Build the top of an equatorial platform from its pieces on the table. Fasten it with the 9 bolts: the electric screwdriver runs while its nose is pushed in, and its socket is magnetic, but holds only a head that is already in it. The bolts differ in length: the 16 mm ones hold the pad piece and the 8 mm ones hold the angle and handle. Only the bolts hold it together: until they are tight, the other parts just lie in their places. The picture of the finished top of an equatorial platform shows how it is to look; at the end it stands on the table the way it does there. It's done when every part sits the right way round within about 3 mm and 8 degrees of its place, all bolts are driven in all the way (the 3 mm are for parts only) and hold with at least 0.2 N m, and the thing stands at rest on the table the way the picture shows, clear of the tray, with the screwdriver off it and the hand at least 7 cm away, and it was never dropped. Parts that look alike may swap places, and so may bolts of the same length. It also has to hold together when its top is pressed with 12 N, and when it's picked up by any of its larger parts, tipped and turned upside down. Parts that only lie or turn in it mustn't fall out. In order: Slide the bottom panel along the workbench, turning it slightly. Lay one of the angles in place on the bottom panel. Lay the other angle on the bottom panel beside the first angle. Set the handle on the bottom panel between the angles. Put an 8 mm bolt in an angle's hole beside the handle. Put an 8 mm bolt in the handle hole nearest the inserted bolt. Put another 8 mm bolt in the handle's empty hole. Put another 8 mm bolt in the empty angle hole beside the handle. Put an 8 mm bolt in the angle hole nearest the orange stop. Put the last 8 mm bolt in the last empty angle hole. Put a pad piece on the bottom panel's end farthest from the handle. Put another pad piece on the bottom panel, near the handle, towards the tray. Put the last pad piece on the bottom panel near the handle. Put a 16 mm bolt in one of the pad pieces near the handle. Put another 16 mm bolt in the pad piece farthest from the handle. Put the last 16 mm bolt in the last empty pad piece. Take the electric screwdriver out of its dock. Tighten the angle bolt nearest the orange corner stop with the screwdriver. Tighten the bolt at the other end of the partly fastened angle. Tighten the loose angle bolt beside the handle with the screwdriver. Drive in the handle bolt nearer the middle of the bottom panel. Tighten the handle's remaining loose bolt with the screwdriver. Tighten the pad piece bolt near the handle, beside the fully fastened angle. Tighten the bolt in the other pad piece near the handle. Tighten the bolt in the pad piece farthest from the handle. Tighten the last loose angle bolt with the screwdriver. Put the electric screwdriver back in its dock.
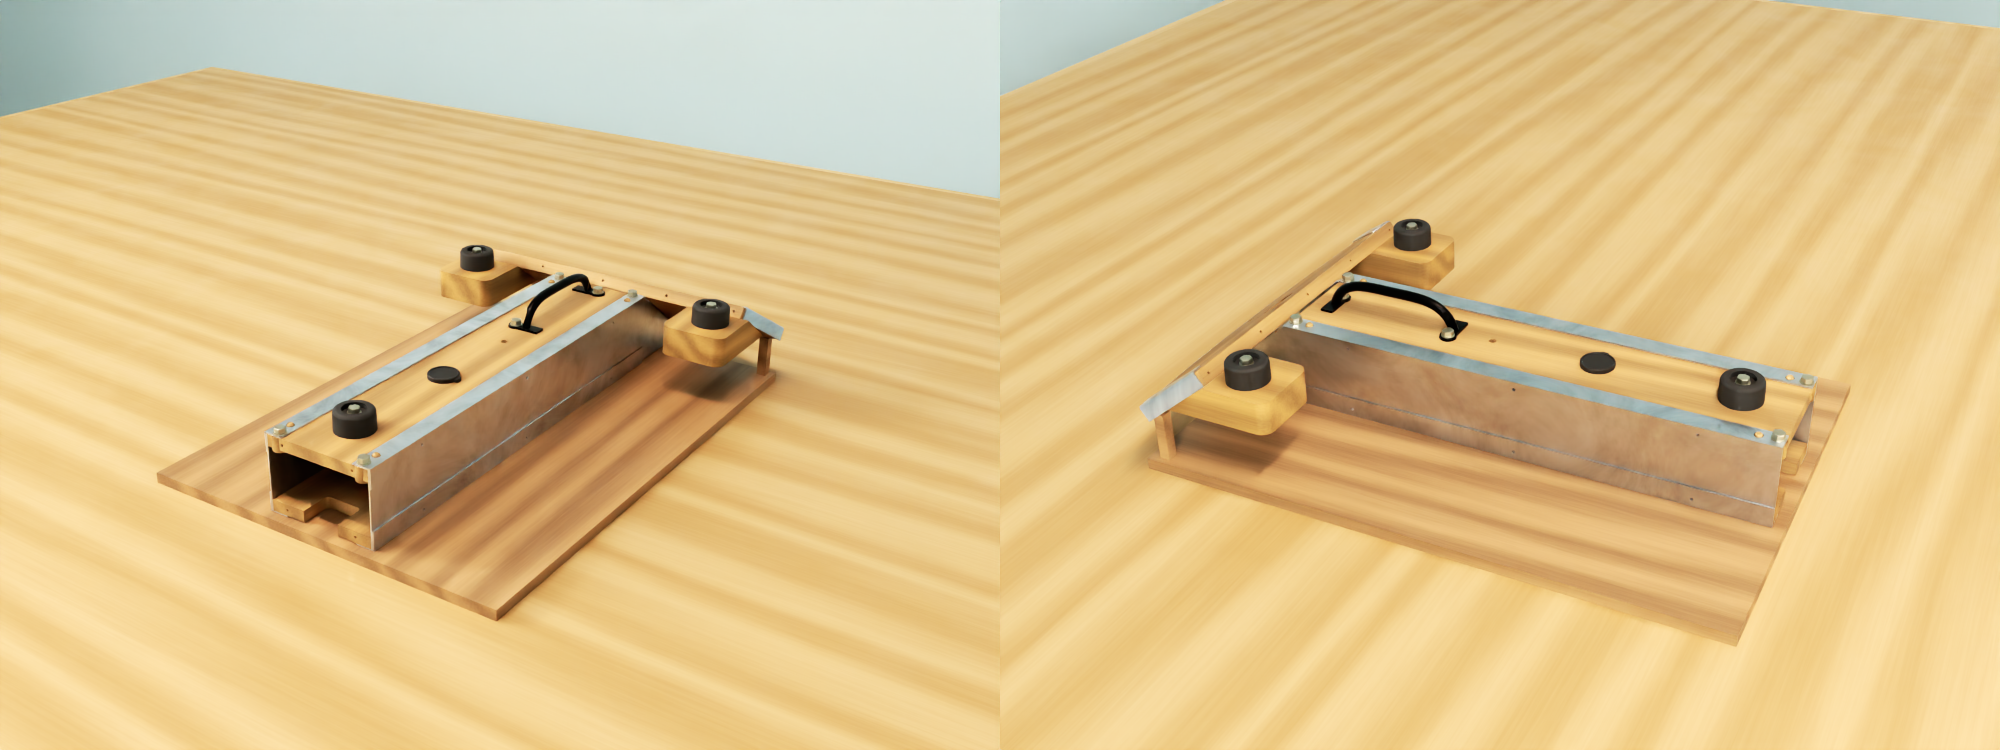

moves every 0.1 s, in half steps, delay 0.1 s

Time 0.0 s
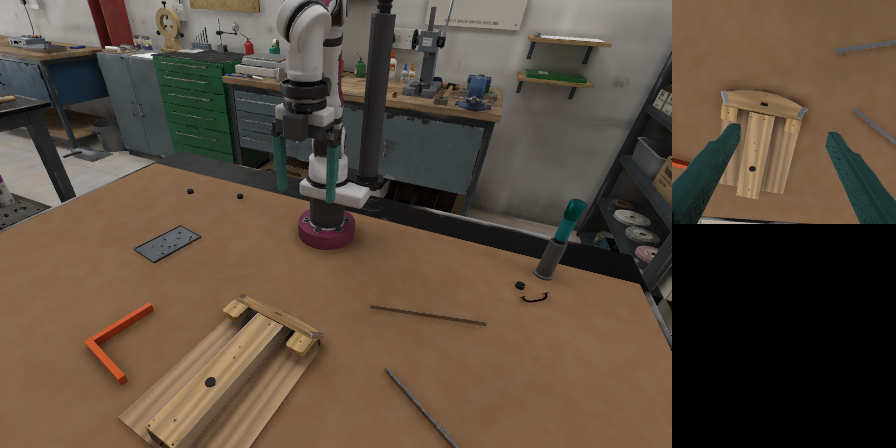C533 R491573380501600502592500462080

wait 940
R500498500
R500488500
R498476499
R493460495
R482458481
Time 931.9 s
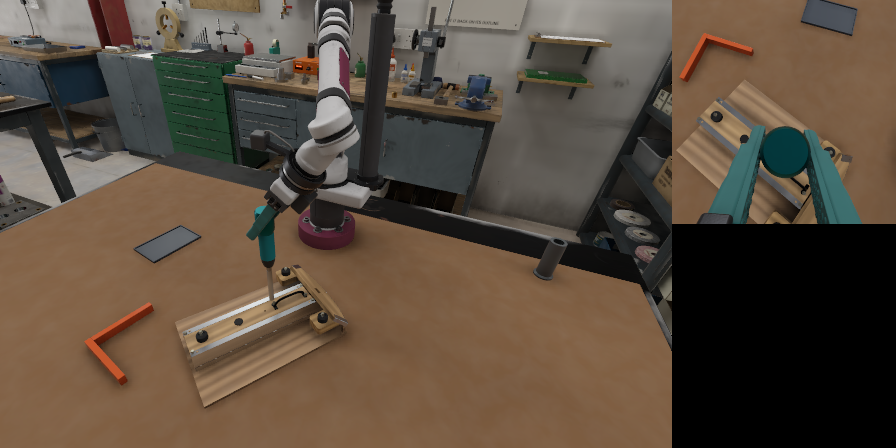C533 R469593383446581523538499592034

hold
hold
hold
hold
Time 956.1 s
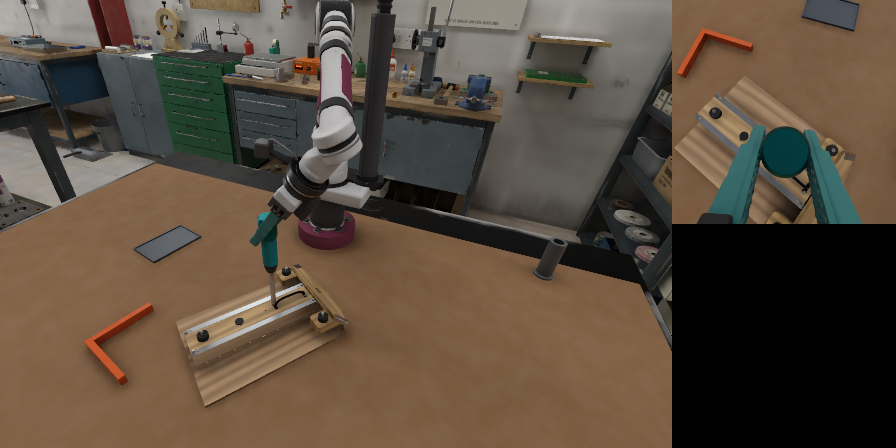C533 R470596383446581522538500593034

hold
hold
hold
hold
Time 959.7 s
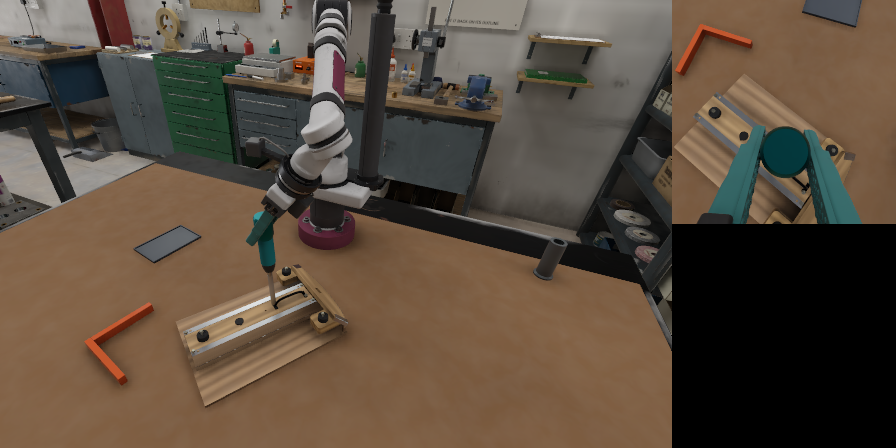C533 R468596384451584521538499593034

R462510514491500475500
R460512512491500475500
R464512513491500479500
R471512512493500486500
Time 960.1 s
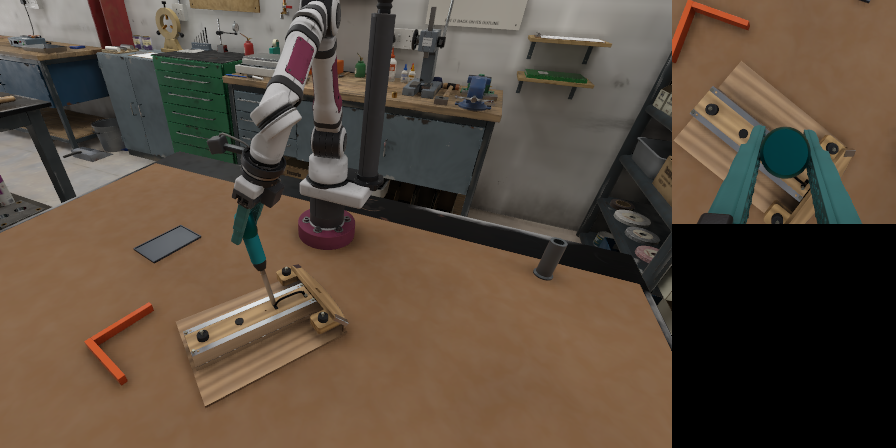C533 R461597386467593516537497593034

R482508507496500494500
hold
R504498500502502510500
R510494498504502512500
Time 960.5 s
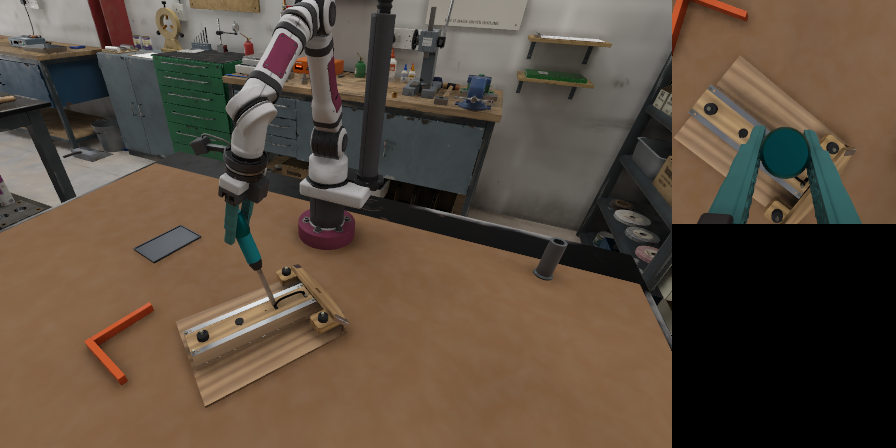C533 R458599387475596512537498593034

R508492497504500510500
R503492499503500508500
hold
R499494502
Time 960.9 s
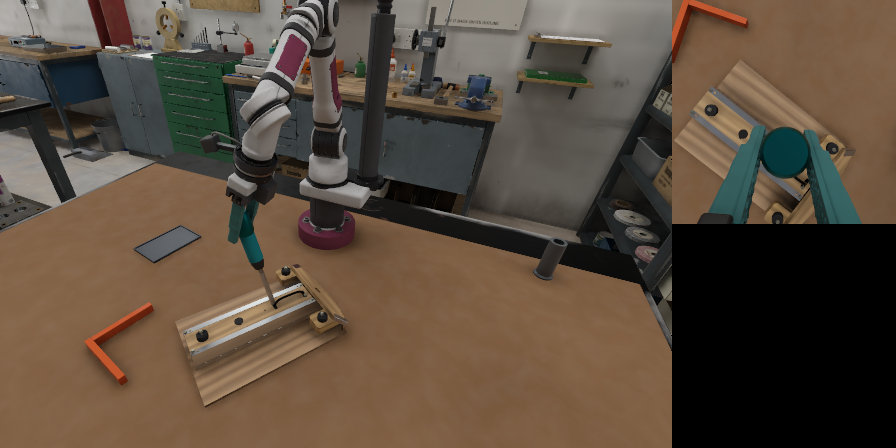C533 R459598387470594514538498592034

hold
hold
hold
hold
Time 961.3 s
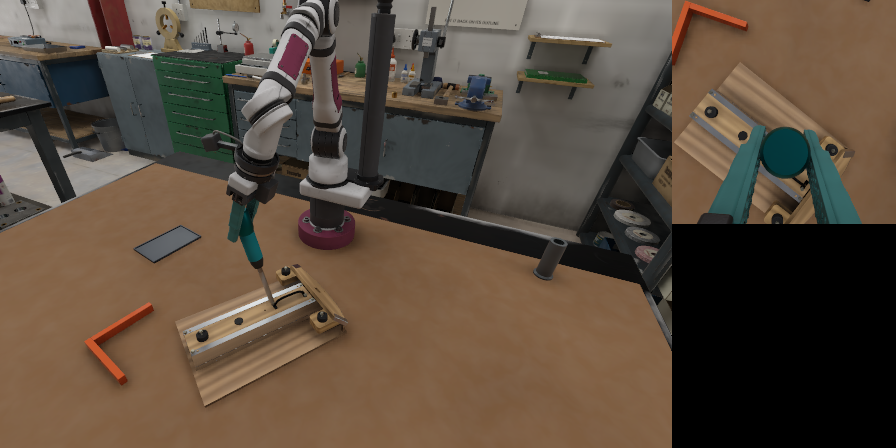C533 R459597387469594515538498592034

hold
hold
hold
hold
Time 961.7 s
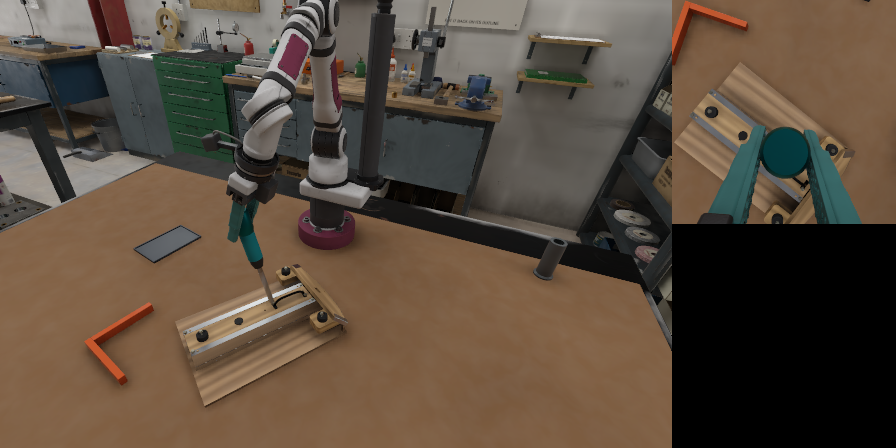C533 R459597387469594515538498592034

hold
hold
hold
hold
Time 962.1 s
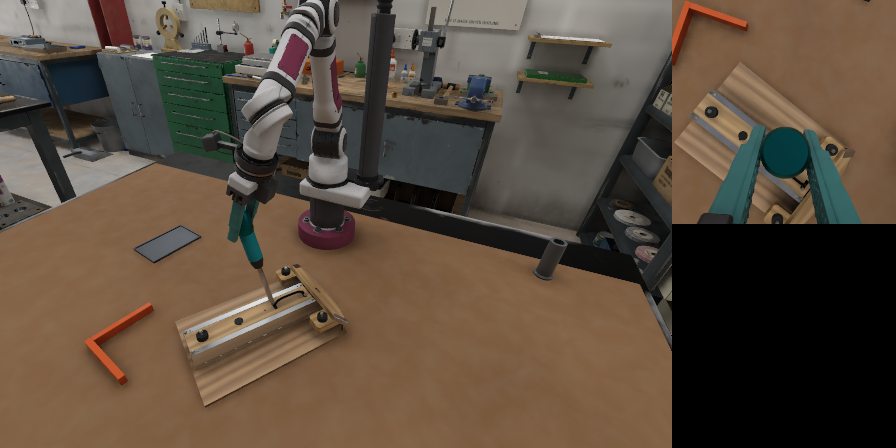C533 R459597387469594515538498592034

hold
hold
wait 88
R500496500
R501490498
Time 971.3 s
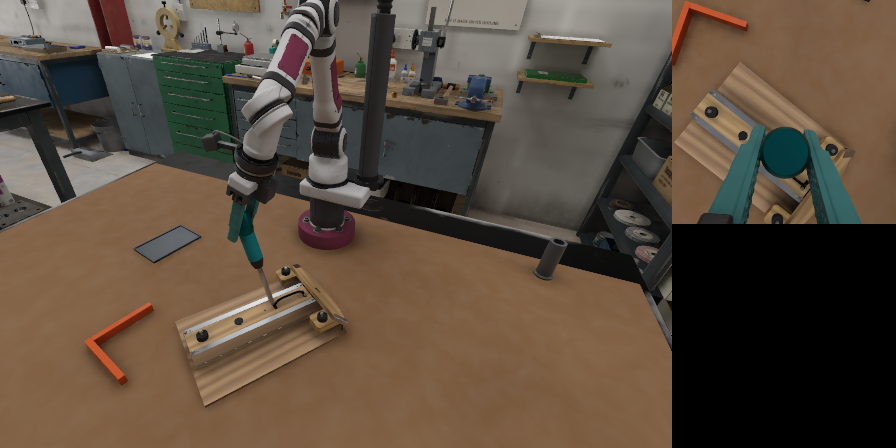C533 R459597387469594515538498592034

R501484498
R502472496502498501500
R506462492503496503500
R515454485508492508500
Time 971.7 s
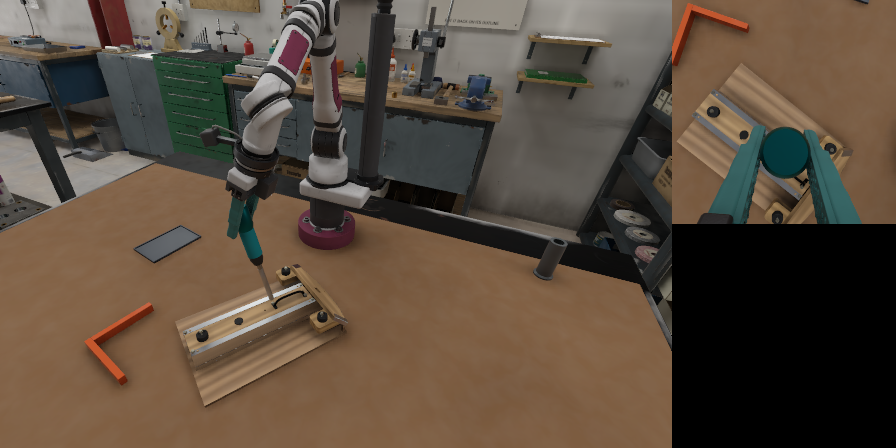C533 R459595387469594515538498592034

R530456480514488514500
R552466479516486518500
R572478478517484520500
R587488480519482521500
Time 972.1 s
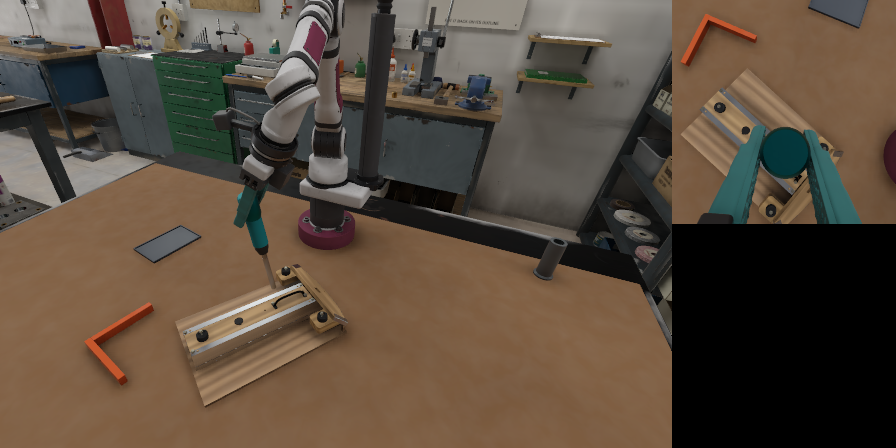C533 R465585383458589520531493595034

R594494483519482521500
R589500485518484519500
R575510486517486516500
R557526487515486515500
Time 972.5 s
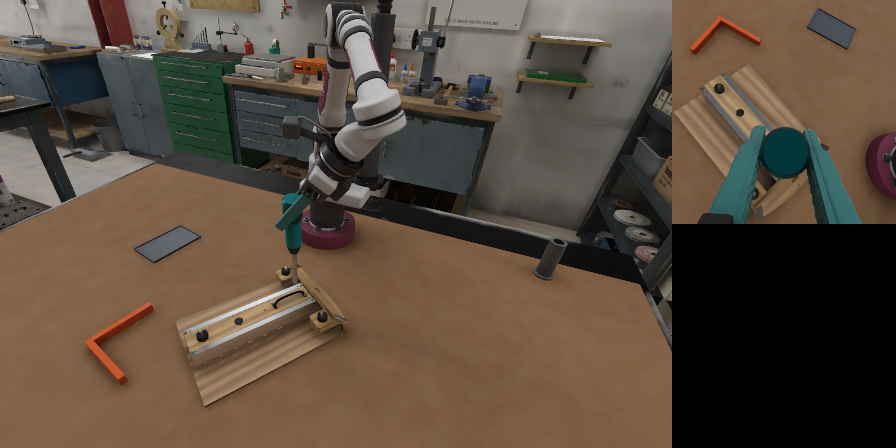C533 R483583380442578525520484597034

R540536488512490512500
R519538495508494508500
R504534500
R499524502502498501500
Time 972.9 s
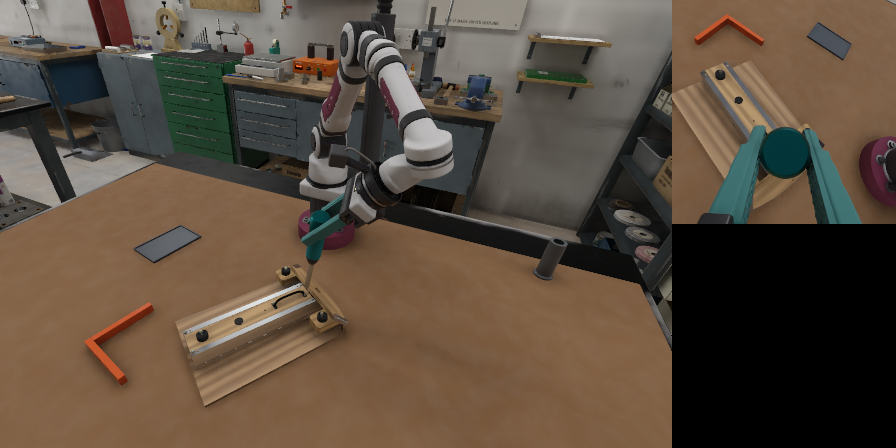C533 R492590378433570527515477596034

R497514501
R500504500
hold
hold
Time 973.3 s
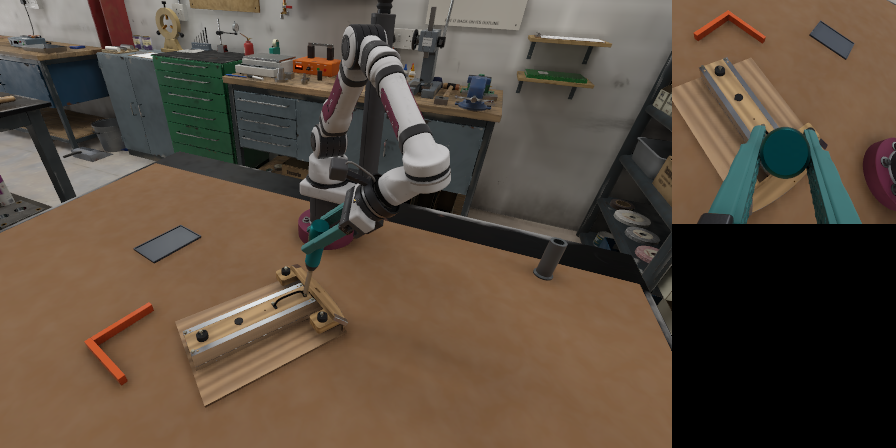C533 R492593378433569527514477596034

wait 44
R500502500
R499506502
R499510502
R499508502
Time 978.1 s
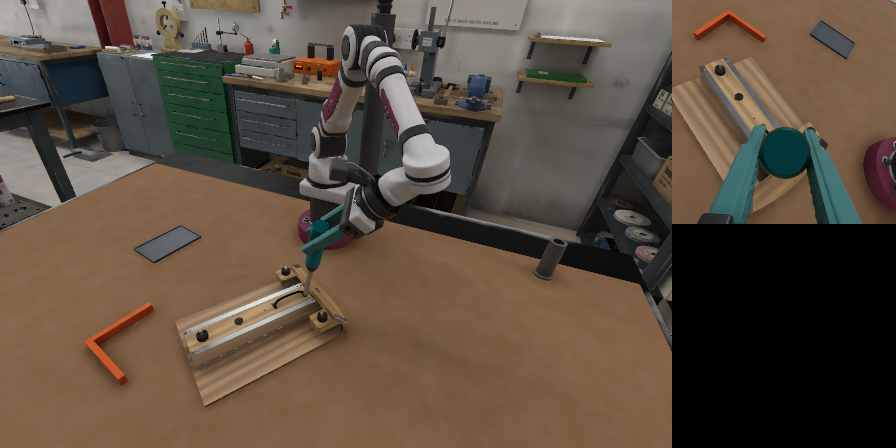C533 R492594378433569527514477596034

R499506502
R502504501
R502504501
R499504502
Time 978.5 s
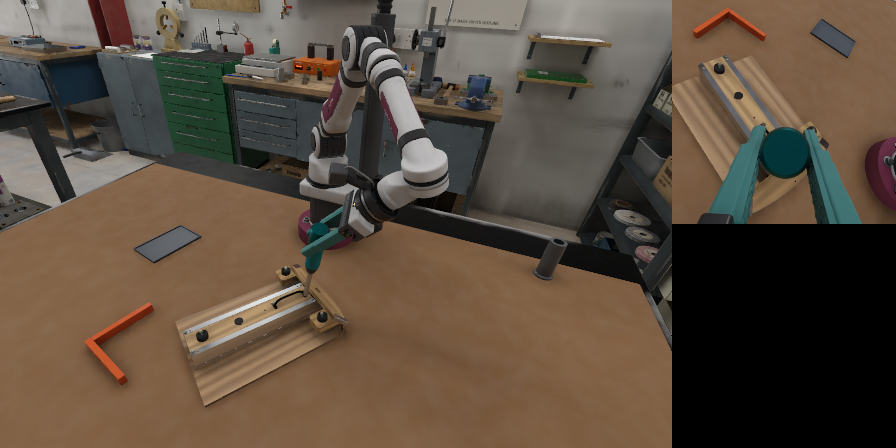C533 R491595378433569527514477596034

hold
hold
hold
hold
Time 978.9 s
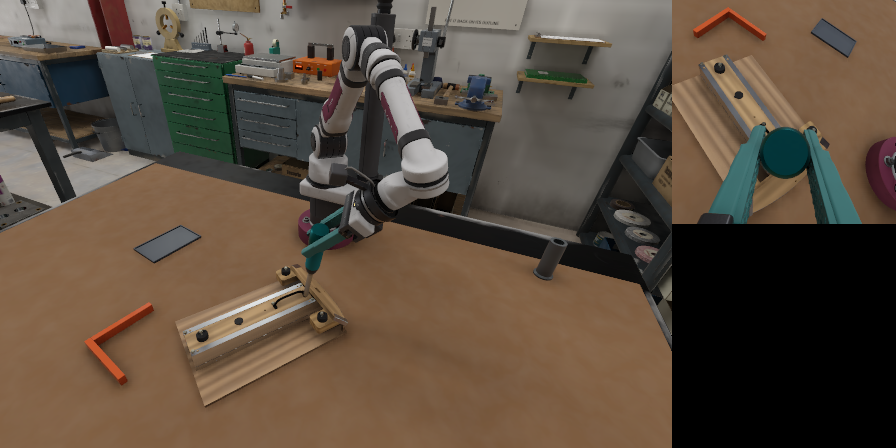C533 R491596378433569527514477596034

hold
hold
R499504502
R497508503
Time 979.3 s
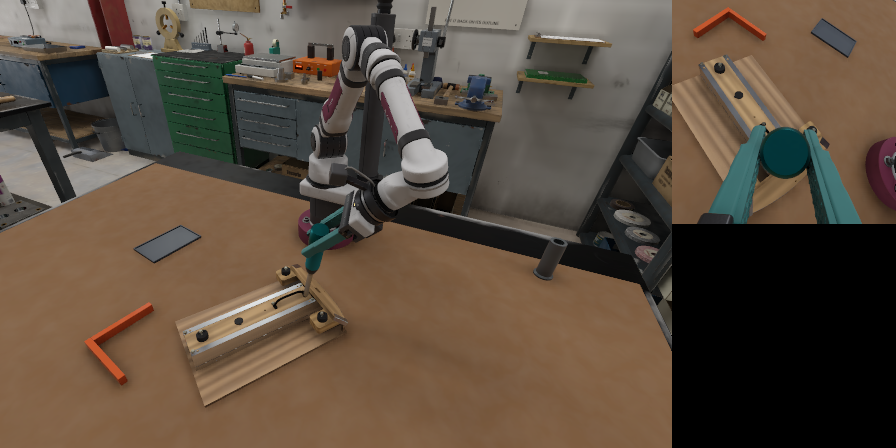C533 R491596378433569527514477596034

R497510503
R497508501
R497508501
hold
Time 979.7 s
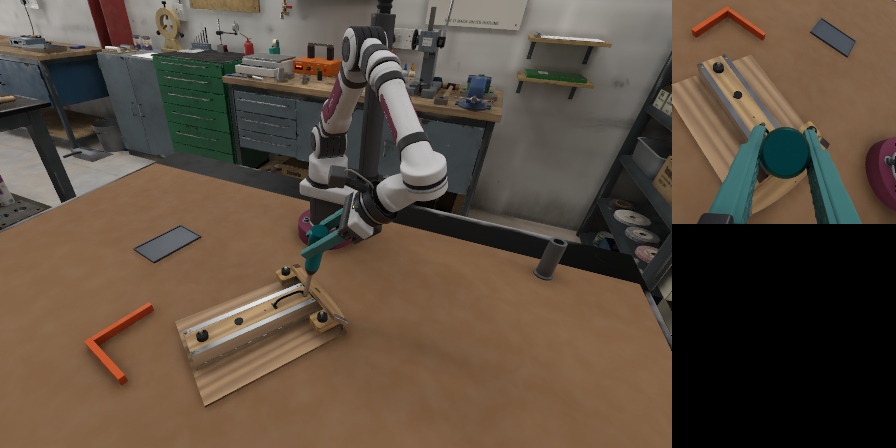C533 R491596378433569527514476596034

hold
hold
R500500500
R501496498
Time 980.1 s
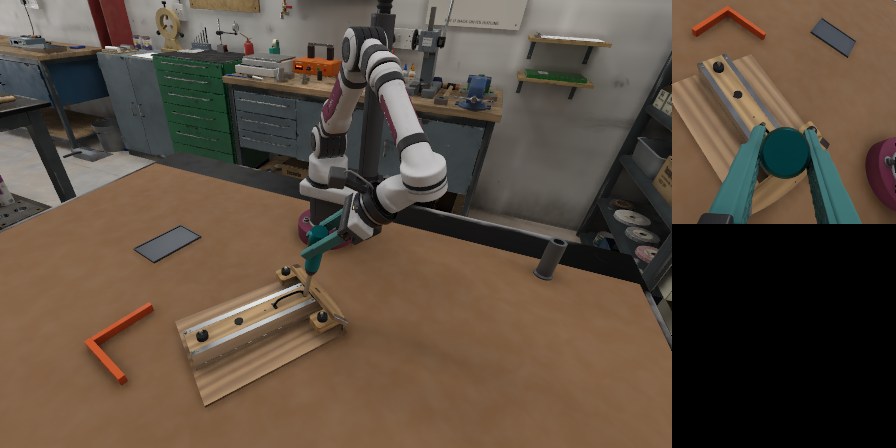C533 R491597378433569527514476596034

hold
hold
hold
hold
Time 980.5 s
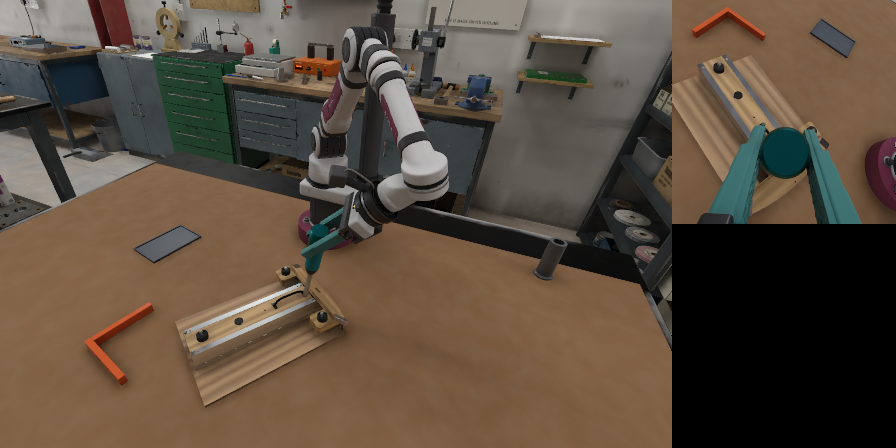C533 R491596378433569527515476596034

hold
hold
hold
hold
